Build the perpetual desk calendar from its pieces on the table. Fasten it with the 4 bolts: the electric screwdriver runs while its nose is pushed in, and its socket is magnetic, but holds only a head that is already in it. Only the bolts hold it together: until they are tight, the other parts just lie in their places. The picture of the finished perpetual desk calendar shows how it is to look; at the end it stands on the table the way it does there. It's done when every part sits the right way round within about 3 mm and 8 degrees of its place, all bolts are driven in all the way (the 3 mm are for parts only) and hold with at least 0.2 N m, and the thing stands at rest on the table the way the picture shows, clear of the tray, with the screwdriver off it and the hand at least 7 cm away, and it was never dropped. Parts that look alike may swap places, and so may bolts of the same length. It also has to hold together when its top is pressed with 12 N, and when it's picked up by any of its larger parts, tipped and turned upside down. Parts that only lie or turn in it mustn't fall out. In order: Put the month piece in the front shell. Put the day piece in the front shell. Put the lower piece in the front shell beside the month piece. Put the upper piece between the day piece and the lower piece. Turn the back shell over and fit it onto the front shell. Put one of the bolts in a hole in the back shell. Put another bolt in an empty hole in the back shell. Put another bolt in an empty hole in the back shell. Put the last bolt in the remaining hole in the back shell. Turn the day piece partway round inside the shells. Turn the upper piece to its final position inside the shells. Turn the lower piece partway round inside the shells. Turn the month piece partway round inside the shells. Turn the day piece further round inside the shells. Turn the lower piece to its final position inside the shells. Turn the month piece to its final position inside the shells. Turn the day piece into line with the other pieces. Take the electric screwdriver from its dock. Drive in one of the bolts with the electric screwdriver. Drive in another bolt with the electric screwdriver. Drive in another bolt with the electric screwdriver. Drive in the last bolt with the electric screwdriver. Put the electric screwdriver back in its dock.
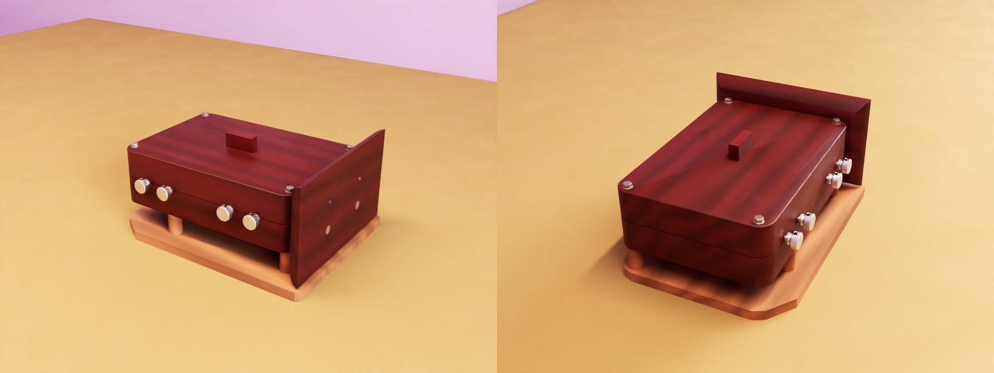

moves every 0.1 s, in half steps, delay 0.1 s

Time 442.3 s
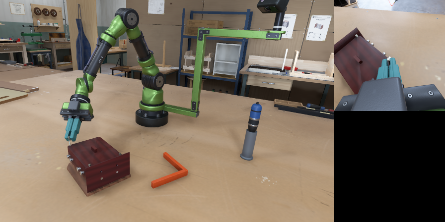C521 R425590414501560420400501499006e461492487

hold
R498502499
hold
hold
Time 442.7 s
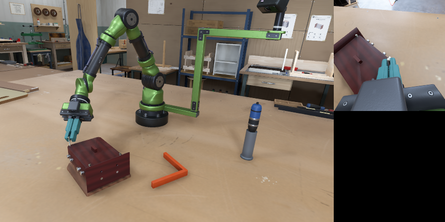C521 R424590414501560420400501499006e460492486

hold
hold
hold
hold
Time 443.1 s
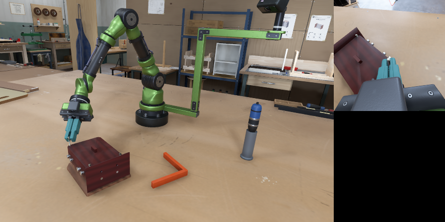C521 R424590414501560420400501499006e460493486

hold
hold
R500504500
R500506500500500500514
R501506498500500500505
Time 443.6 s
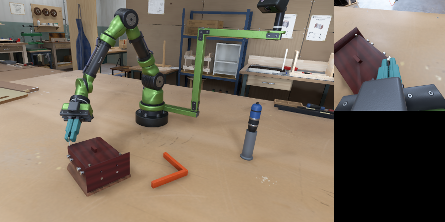C521 R424591414501560420400501499006e460493486

hold
hold
hold
hold
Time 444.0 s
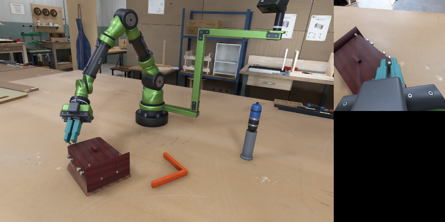C521 R424591413501560420400501499011e460493486

hold
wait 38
R499496502
R498488504
R496478509502504496500
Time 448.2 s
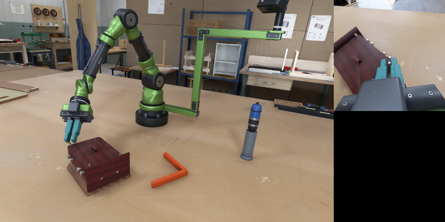C521 R424591413501560420400501499011e460493486

R495466517505510489500
R491460527506518481505
R487468536510528472500
R482480542514536462504
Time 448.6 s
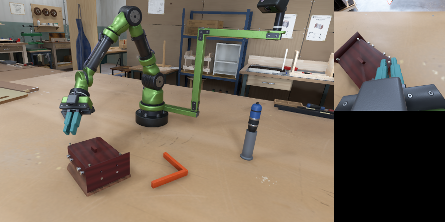C521 R423584417500562422401509507011e464489491

R479490543513542458500
R479496545514546456500
R480498548514550456500
R478498547513552458500
